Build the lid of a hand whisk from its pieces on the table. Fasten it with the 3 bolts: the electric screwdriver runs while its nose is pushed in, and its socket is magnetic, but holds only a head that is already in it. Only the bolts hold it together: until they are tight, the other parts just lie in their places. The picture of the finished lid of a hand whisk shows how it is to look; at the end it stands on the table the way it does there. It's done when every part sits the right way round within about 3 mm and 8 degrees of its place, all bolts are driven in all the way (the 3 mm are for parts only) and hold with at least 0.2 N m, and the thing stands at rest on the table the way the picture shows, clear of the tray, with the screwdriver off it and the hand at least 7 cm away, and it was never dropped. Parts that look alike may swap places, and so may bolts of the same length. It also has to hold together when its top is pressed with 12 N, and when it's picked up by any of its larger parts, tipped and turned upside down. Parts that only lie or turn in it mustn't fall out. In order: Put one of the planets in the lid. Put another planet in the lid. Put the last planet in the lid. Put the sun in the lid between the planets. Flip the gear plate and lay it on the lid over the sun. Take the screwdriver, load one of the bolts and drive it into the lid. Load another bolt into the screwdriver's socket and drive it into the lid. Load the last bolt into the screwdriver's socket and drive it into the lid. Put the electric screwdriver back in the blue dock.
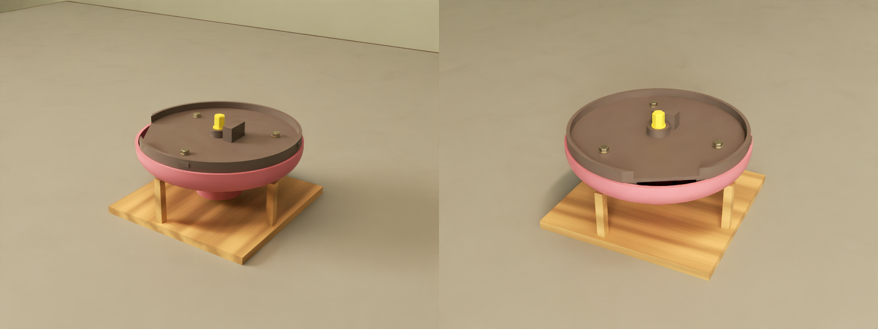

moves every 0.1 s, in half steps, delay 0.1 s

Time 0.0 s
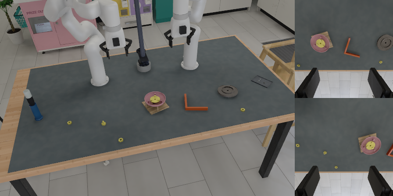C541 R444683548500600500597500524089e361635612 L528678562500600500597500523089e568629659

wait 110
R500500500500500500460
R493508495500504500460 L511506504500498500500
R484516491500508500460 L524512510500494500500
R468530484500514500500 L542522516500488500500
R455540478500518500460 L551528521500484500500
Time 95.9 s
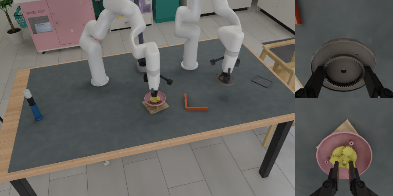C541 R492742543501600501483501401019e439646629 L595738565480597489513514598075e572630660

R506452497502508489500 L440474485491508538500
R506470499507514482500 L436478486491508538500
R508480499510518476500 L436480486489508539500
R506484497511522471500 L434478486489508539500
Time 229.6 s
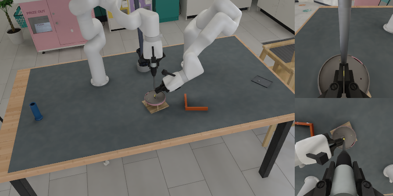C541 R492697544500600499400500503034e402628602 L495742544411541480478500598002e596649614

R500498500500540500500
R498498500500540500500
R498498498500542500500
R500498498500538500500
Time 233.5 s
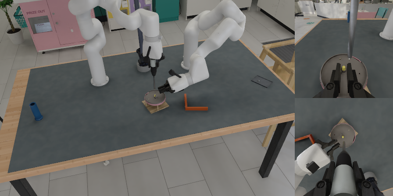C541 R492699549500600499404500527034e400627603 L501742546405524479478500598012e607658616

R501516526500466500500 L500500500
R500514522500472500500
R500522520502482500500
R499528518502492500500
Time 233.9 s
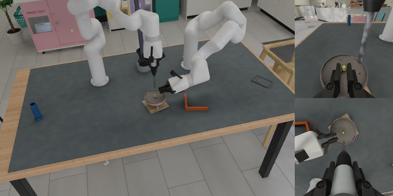C541 R492703554500600499400500505034e398627604 L502742546405521478478500598012e608659616

R498526511
R499516504
R498510500
R500504498
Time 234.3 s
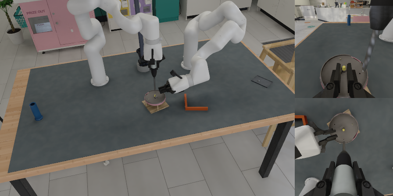C541 R491708556500600500400500503034e398627604 L501742546405521478478500598012e608659616

R502500498
hold
hold
hold
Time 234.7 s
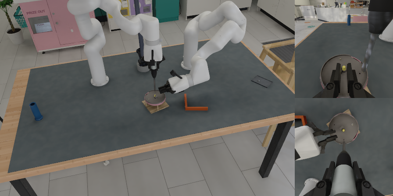C541 R492708556500600500400500503034e398627604 L501742546405521478478500598012e608659616

hold
hold
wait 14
R500498498
R499500492
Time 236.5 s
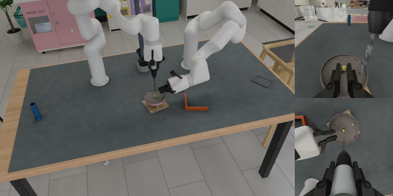C541 R492708556500600500400500503034e398627604 L501742546405521478478500598012e608659616

R500504488
hold
R500502498
R500500500
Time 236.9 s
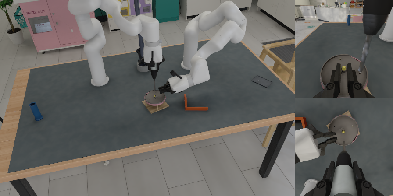C541 R492709554500600500400500503034e399627604 L501742546405521478478500598012e608659616

R500502500
hold
R500502500
hold
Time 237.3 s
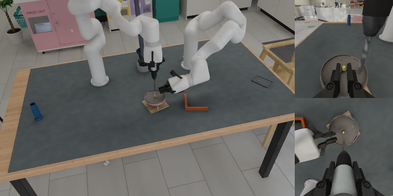C541 R492710554500600500400501503034e399627604 L501742546405521478478500598012e608659616

R498502502
hold
R498500502500498500500
R500500502
hold
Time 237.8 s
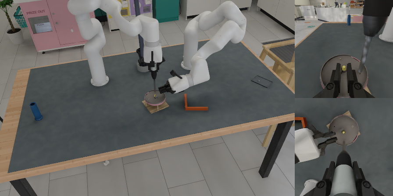C541 R491710554501600499400501502034e399627604 L501742546405521478478500598012e608659616

R502500500
R502500498
R500502498
hold
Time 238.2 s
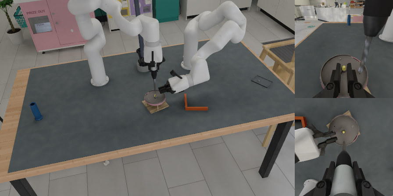C541 R492710554500600500400500502034e399627604 L501742546405521478478500598012e608659616

R498502498
hold
hold
R500502500
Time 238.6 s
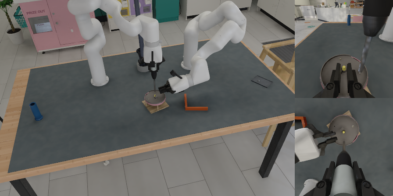C541 R492710554501600500400501502034e399627604 L501742546405521478478500598012e608659616

hold
R500504502
hold
hold
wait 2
